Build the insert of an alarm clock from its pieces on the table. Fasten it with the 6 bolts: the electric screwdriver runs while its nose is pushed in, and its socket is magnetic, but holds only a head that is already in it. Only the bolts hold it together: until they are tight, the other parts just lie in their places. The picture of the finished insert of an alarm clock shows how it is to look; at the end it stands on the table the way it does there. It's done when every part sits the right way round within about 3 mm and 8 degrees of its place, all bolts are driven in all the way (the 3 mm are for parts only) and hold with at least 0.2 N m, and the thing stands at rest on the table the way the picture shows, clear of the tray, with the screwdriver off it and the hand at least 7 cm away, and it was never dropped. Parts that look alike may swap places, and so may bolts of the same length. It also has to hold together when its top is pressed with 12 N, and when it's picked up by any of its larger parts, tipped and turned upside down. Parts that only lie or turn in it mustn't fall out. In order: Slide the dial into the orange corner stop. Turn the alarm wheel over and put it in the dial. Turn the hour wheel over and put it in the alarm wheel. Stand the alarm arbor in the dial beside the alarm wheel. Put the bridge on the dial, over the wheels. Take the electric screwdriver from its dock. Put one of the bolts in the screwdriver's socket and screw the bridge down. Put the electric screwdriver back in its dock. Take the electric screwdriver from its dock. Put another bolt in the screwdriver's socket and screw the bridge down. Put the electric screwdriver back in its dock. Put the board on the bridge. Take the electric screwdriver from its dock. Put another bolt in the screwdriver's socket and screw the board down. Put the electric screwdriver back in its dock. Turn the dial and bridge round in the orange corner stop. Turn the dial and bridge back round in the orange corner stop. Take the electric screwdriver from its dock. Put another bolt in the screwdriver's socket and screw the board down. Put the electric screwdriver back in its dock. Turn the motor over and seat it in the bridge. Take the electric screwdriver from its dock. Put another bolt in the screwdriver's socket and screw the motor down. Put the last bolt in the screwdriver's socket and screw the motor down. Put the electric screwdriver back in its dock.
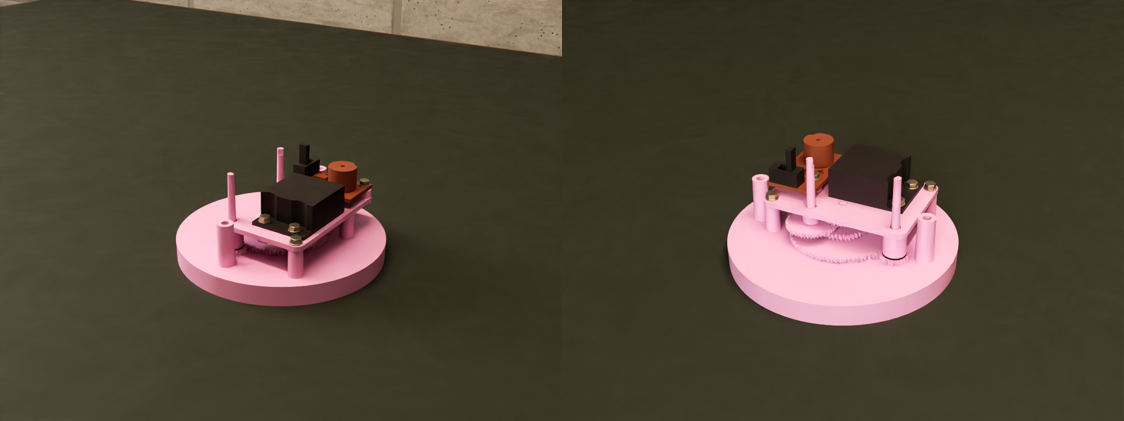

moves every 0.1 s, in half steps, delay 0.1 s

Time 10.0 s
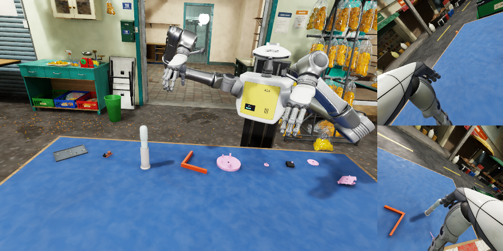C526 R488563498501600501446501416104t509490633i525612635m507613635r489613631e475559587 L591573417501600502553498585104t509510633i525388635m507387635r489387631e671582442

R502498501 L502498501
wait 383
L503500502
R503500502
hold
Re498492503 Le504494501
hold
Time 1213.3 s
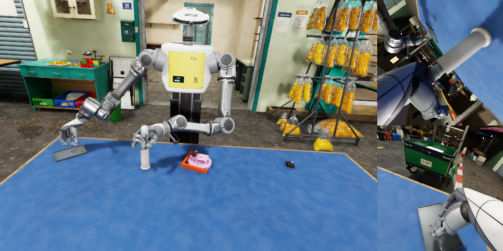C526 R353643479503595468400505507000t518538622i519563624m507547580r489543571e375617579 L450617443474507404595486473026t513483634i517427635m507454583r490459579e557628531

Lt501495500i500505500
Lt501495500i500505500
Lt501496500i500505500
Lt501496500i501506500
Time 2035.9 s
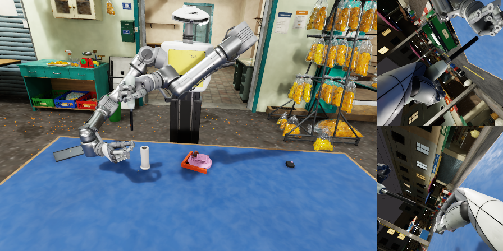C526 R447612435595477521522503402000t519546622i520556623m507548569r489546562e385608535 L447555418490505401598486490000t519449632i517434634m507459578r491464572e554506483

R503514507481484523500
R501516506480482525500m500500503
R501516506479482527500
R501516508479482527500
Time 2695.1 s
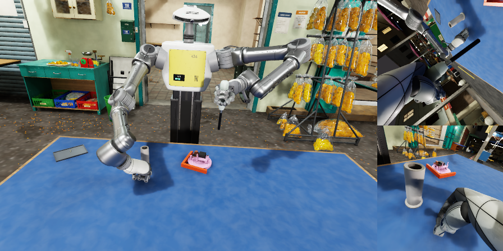C526 R453655435490595530598505518000t519543621i520557622m507548572r489545564e420585495 L535561438491511401598486490000t519448633i517435634m507459579r490462574e636518523

Ri500498500
hold
hold
R499498504t500502499
R498498506t500502499
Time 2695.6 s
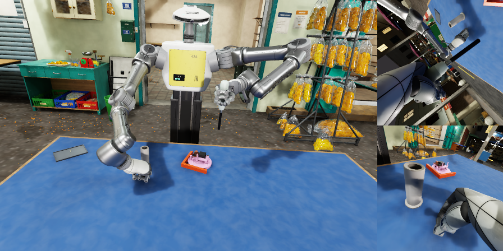C526 R453655435490595529598505518000t519544621i520556623m507547571r489545564e420585495 L535561438491511401598486490000t519448633i517435634m507459579r490462574e636518523

R498496506t500503499
R497494505
R497494505i500498499
hold
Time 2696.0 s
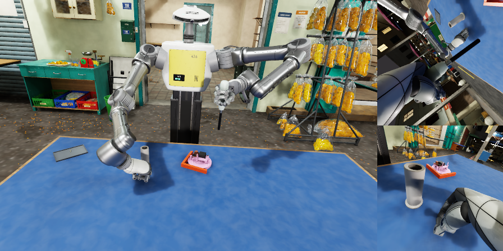C526 R453654435490595530598505518000t519544622i520557623m507547571r489545564e419585496 L535561438491511401598486490000t519448633i517435634m507459579r490462574e636518523

R499494504
hold
hold
hold
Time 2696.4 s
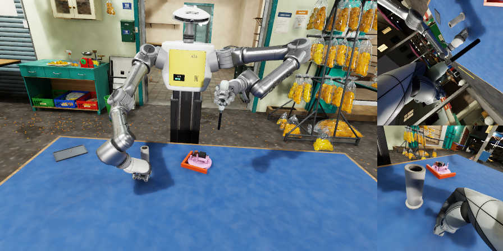C526 R453654435490595530598505518000t519544622i520557623m507547571r489545564e419585496 L535561438491511401598486490000t519448633i517435634m507459579r490462574e636518524

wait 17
Rt500502500
hold
hold
Rt500503499i501497499
Rt500503499
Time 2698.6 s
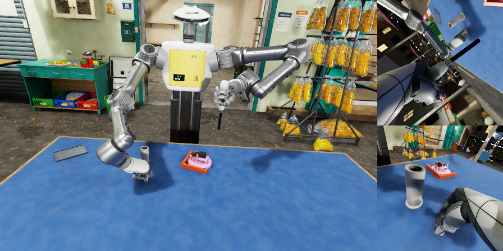C526 R453654435490595530598505518000t519544622i520556623m507547571r489545564e419585496 L535561438491511401598486490000t519448633i517435634m507459579r490462574e636518523

Rt500503499
Rt500503499i500497499
Rt500503499
hold
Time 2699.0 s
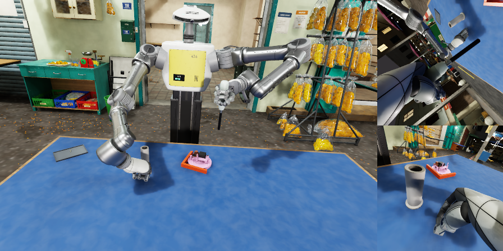C526 R453654435490595530598505518000t519544622i520556623m507547571r489545564e419585496 L535561438491511401598486490000t519448633i517435634m507459579r490462574e636518523

hold
hold
hold
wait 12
R499494504
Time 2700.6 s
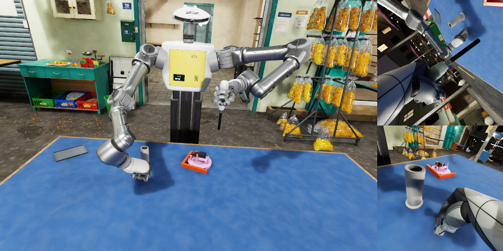C526 R453654435490595530598505518000t519544622i520556623m507547571r489545564e419585496 L535561438491511401598486490000t519448633i517435634m507459579r490462574e636518523

R497490505
R486488510499498502500e486494500
R474486516499496502500
R460488523500490500500 L498496503
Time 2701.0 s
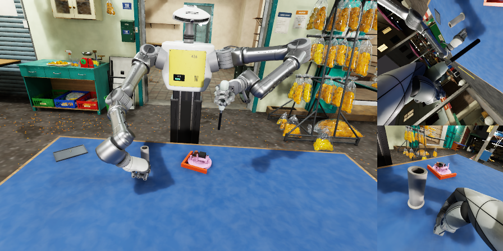C526 R451652436489595529598506519000t519544622i520556623m507547571r489545564e416585496 L535561438491511401598486489000t519448633i517435634m507459579r490462574e636518524

R444490527501486498500
R434494532501486498500t500504498
R430498534500484500500t500504498i500498499
R430500534500484500500t500504498
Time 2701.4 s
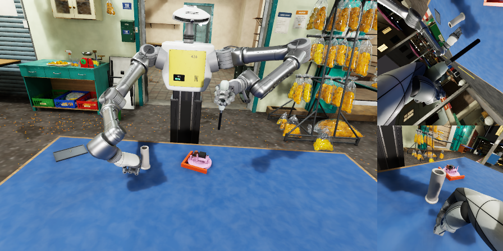C526 R439651441486595527596505529000t519544622i520556623m507547571r489545564e407586500 L535561438491511401598486489000t519448633i517435634m507459579r490462574e636518524

R428500533502484501500
R431502532502484501500
R434502535502484501500
R434500535502484501500e462482512
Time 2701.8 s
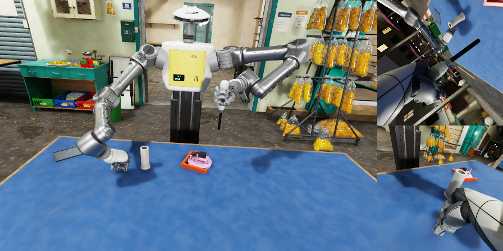C526 R423651448483595525591506540000t519544622i520556623m507547571r489545564e397587505 L535561438491511401598486489000t519448633i517435634m507459579r490462574e636518524

R433498536500484500500e458474512
R438496532500486500500e464474509
R448502529503488500500e471478507
R465506519503492500500
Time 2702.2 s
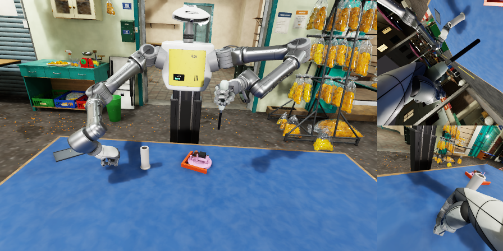C526 R410652455479595523586506551000t519544622i520556623m507547571r489545564e387583510 L535561438491511401598486490000t519448633i517435634m507459579r490462574e636518523

R481508509500496500500
R494508505
R499506504
hold
